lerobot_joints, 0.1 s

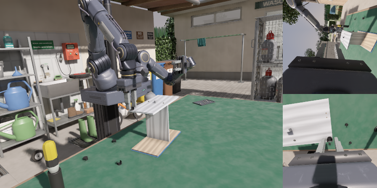R joints 9 26 -12 107 -20 43 -9, 419 -345 214, -1 0 -100, 6 -100 0, 30. L joints 72 107 101 113 135 -62 -148, 402 94 335, 1 -100 0, 0 0 -100, 32. Torso joints 595. Base. Camera 929 -908 436, -61 76 -23, 79 61 -7
{"right_j1.pos": 8.7, "right_j2.pos": 25.7, "right_j3.pos": -12.0, "right_j4.pos": 106.6, "right_j5.pos": -20.2, "right_j6.pos": 43.3, "right_j7.pos": -8.7, "right_grip.pos": 27, "left_j1.pos": 71.7, "left_j2.pos": 106.6, "left_j3.pos": 101.1, "left_j4.pos": 112.7, "left_j5.pos": 135.0, "left_j6.pos": -62.5, "left_j7.pos": -148.5, "left_grip.pos": 29, "t1.pos": 595.5, "forward.pos": 0.0, "left.pos": 0.0, "turn_left.pos": 0.0}

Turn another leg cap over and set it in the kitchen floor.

{"right_j1.pos": 7.8, "right_j2.pos": 22.9, "right_j3.pos": -12.1, "right_j4.pos": 107.4, "right_j5.pos": -20.2, "right_j6.pos": 45.6, "right_j7.pos": -8.2, "right_grip.pos": 27, "left_j1.pos": 71.7, "left_j2.pos": 106.6, "left_j3.pos": 101.1, "left_j4.pos": 112.7, "left_j5.pos": 135.0, "left_j6.pos": -62.5, "left_j7.pos": -148.5, "left_grip.pos": 29, "t1.pos": 595.5, "forward.pos": 0.0, "left.pos": 0.0, "turn_left.pos": 0.0}
